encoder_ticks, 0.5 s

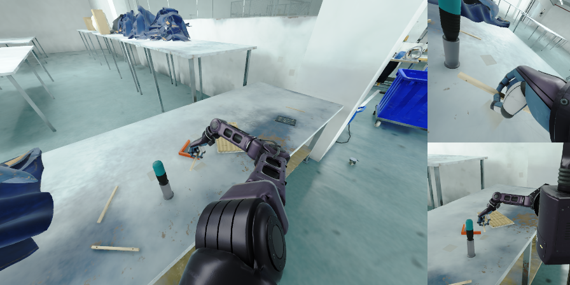R joints -36 63 43 79 100 -65 -32, 329 -535 94, -1 25 -97, 100 4 0, 1, tips 15 29 90, 16 47 92, 5 38 53, -8 36 47, -18 35 43. Torso joints 635. Base. Head -70 39. Camera 78 -85 607, 26 -73 -63, -94 -33 0
1639,2770,2538,2951,3181,1311,1679,1,15,29,90,16,47,92,5,38,53,-8,36,47,-18,35,43,635,0,0,2048,1246,2492

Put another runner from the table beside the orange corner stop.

1713,2817,2473,2806,3206,1328,1654,0,17,43,83,18,33,82,5,37,53,-9,36,47,-18,35,43,635,0,0,2048,1247,2493
